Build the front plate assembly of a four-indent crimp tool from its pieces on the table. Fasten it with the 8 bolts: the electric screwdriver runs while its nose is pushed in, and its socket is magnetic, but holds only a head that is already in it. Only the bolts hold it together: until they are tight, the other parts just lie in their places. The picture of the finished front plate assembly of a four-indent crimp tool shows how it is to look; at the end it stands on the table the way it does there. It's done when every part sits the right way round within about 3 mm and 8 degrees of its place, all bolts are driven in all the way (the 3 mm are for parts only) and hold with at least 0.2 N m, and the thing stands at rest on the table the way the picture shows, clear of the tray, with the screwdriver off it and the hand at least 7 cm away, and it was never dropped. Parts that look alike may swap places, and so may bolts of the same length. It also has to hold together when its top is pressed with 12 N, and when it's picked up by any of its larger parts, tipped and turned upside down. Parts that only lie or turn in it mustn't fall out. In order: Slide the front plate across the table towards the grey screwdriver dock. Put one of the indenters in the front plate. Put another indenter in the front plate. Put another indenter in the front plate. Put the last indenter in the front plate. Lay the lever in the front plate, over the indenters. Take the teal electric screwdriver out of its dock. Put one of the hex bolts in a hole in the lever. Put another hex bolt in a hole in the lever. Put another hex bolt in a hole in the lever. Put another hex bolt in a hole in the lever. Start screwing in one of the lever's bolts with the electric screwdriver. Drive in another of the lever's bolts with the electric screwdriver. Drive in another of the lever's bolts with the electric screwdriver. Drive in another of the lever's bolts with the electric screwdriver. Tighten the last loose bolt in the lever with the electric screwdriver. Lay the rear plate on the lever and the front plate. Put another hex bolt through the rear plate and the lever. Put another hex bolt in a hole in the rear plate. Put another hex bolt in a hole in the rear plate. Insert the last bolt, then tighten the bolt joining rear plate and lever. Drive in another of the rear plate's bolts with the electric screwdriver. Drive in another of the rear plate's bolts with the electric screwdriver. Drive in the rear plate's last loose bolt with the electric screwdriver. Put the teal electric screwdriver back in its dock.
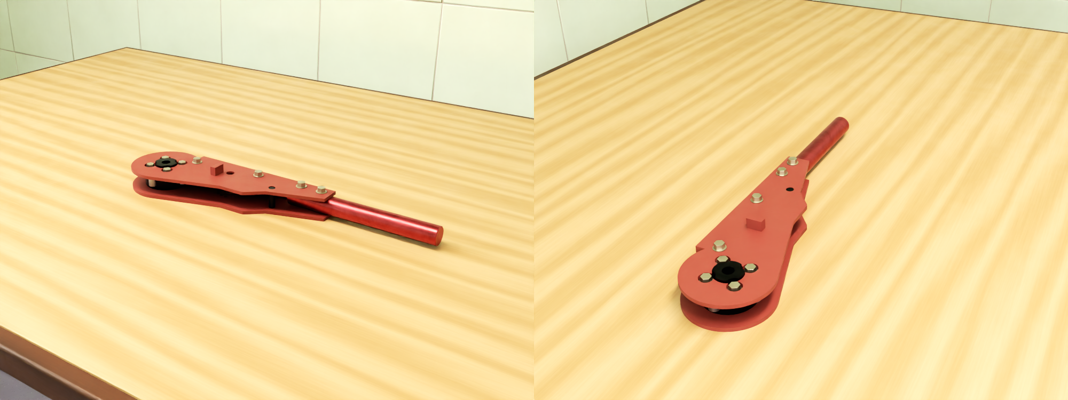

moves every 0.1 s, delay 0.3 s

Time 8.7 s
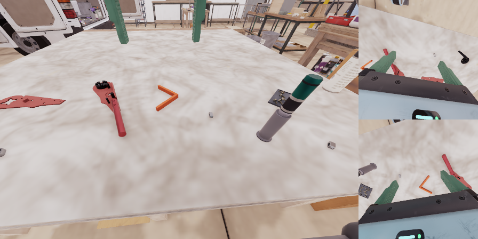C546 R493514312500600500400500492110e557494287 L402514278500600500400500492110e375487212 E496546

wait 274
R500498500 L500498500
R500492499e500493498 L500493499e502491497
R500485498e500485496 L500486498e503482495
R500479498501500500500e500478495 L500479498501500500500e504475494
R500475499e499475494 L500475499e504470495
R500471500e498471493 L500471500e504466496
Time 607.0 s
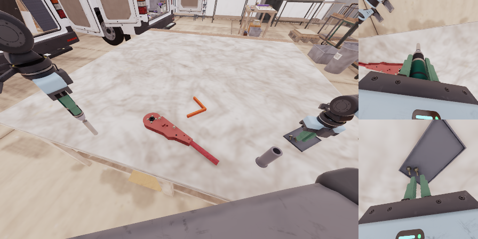C548 R644623325500600500597500475012e646545251 L414571322500600500421500561030e376525256 E490549

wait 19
R500504500500499500500
R500508501
R500510501
R500509500
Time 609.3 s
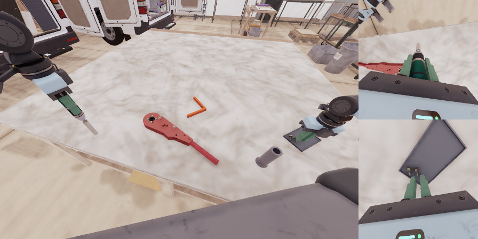C548 R644623325500600501597500476012e646545252 L414571323500600500421500561030e376525256 E490549

R499508499
R499507499
R499505500
R500502500
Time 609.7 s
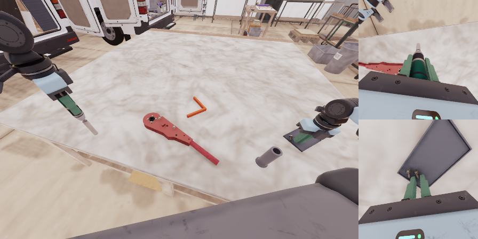C548 R644627325500600500597500476012e646546253 L414571322500600500421500561030e376525256 E490549

hold
hold
hold
hold
R500500500500500500497
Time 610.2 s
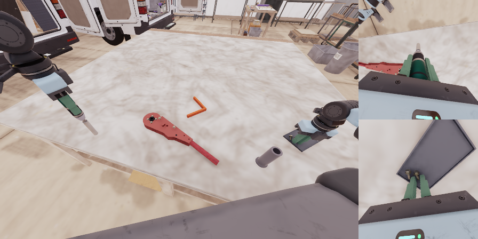C548 R644628325500600500597500476012e646547253 L414571323500600500421500561030e376525256 E490549

R500500500500500500507
hold
R500500500500500500497
R500500500500500500497
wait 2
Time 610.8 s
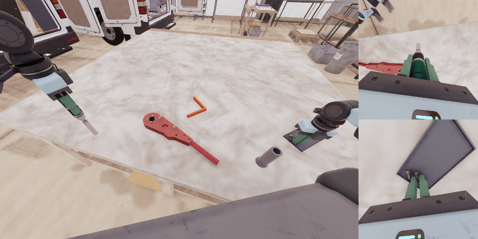C548 R644628325500600500597500476009e646547253 L414571323500600500421500561030e376525256 E490549

hold
R500500500500500500507
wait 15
R500498500
R500491499
R500487499500504500500
R499491499500513500500
R499497499500521500500
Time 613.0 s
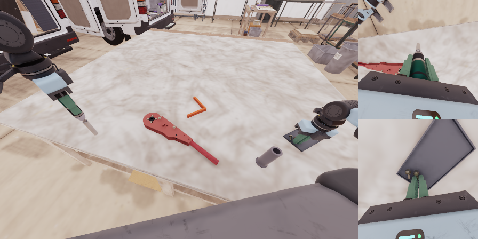C548 R644628325500600500597500476005e646547253 L414571323500600500421500561030e376525256 E490549

R499500499500527500500
R499500499500530500500
R500500499500526500500
R500501499500520500500
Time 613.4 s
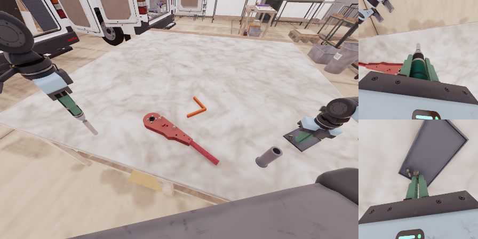C548 R644625325500600500589500455005e646545252 L414571323500600500421500561030e376525256 E490549

R500504499500512500500
R501506499500505500500
R501508499
R500508499
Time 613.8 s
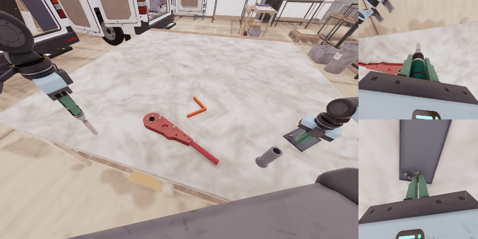C548 R643625325500600500570500428005e646545251 L414571323500600500421500561030e376525256 E490549

R500505500500500500500
R500502500
hold
hold
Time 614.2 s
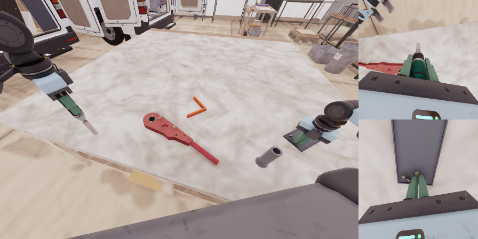C548 R643628324500600500566500425005e646546252 L414571323500600500421500561030e376525256 E490549

hold
R500500500500500500514
R500500500500500500506
hold
hold
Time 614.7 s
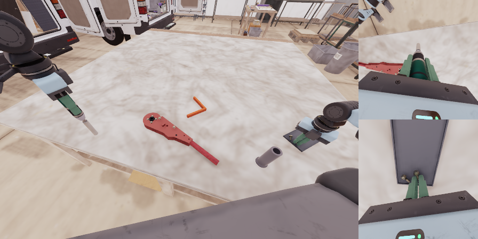C548 R643628324500600500566500425005e646546252 L414571323500600500421500561030e376525256 E490549

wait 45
R500497500
R500490501
R499484504499497501503
R498487508497489505500
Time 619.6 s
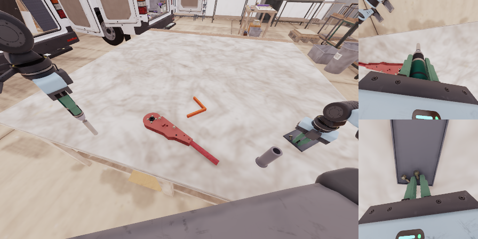C548 R643628324500600500566500425011e646546252 L414571323500600500421500561030e376525256 E490549

R497493512495480508504
R497497515494476510500
R497498516495476511500
R497499513497481509500
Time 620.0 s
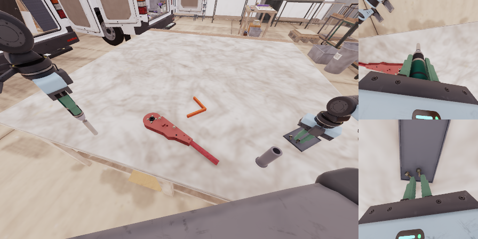C548 R643623326497600498571501430014e646546253 L414571323500600500421500561030e376525256 E490549

R497499508498487505500
R499499503499494502500
R500500501500498501500
hold
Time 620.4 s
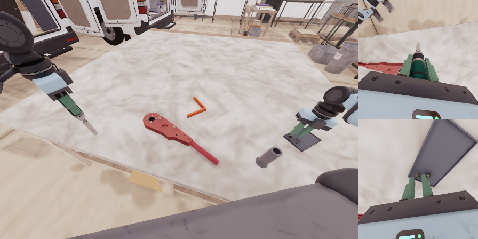C548 R642622332484598488590510459018e640554265 L414571322500600500421500561030e376525256 E490549

R500500500
hold
hold
hold
hold
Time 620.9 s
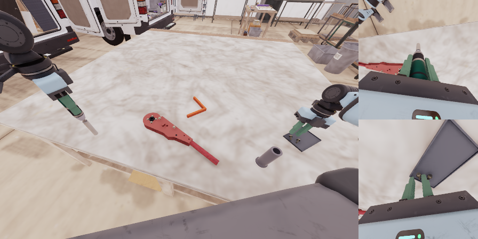C548 R641622333483598487592511462018e640554266 L414571323500600500421500561030e376525256 E490549

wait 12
R500503500500501500500
R500509501500502500500
R500513501
R500512500
R500508500e499499502
hold
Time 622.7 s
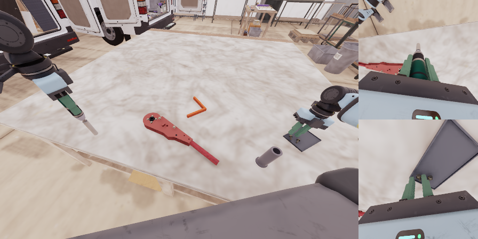C548 R642624333483598487591511460018e640555266 L414571323500600500421500561030e376525256 E490549

hold
R500501500
hold
hold
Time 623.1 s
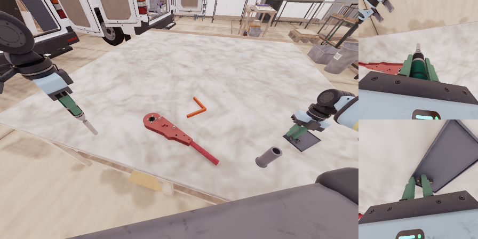C548 R642627333483598487591511460018e639555267 L414571323500600500421500561030e376525256 E490549

R500499500500500499482
hold
hold
hold
